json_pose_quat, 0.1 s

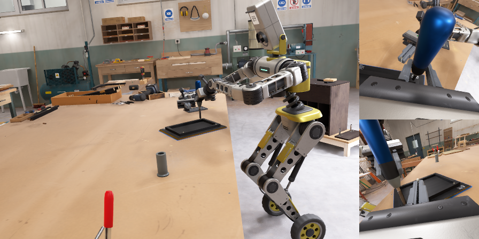R 517 -167 101, 9 100 0, 100 -9 0, 2. L 457 -139 145, 23 -82 -52, -96 -27 0, 34. Base. Camera 937 1622 521, -19 -95 -26, -97 22 -8
{"right": {"position": [0.517, -0.167, 0.101], "rotation": [0.476, -0.522, -0.479, -0.521], "gripper": 0.002}, "left": {"position": [0.457, -0.139, 0.145], "rotation": [0.296, 0.694, -0.529, 0.389], "gripper": 0.034}, "base": [0.000, 0.000, 0.000]}

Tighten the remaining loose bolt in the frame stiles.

{"right": {"gripper": 0.005}, "left": {"position": [0.457, -0.139, 0.143], "rotation": [0.297, 0.694, -0.528, 0.389], "gripper": 0.024}}
